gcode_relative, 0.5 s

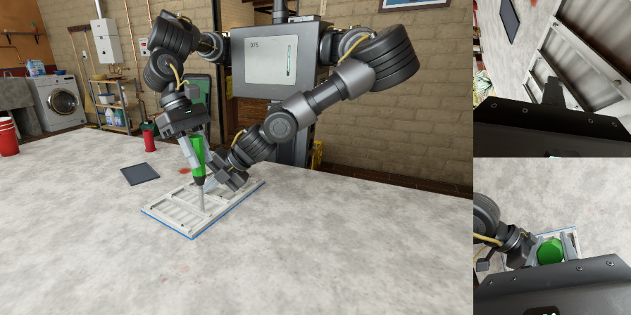R 651 98 162, 3 45 -89, 100 -6 0, 31. L 580 35 31, 23 -67 -70, -23 66 -71, 0. Base. Camera 1031 457 388, -75 -52 -40, -56 83 -3

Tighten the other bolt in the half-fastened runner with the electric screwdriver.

T1 G91 G1 X-2.6 Y0.1 Z-1.2 A0.0 B0.0 C0.0 S0.0
T2 G91 G1 X0.0 Y0.0 Z0.0 A0.0 B0.0 C0.0 S0.1
